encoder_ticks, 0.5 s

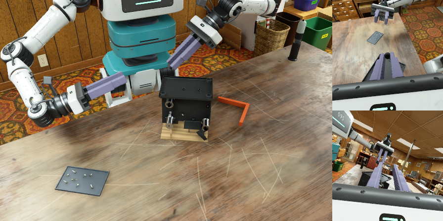R joints 35 58 -44 80 -8 81 -116, 452 -199 287, -2 97 25, 97 -5 24, 32. L joints 77 44 -68 113 105 -58 -19, 424 -14 284, 4 -77 -64, -99 -9 5, 17. Torso joints 348. Base. Camera 1245 -359 798, -73 28 -63, 37 93 -1
2448,2705,1542,2956,1952,2968,728,32,2930,2549,1273,3333,3243,1389,1826,17,348,0,0,2048

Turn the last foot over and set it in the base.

2455,2709,1546,2910,1956,3017,732,32,3083,2420,1182,3321,3171,1207,2055,0,348,0,0,2048
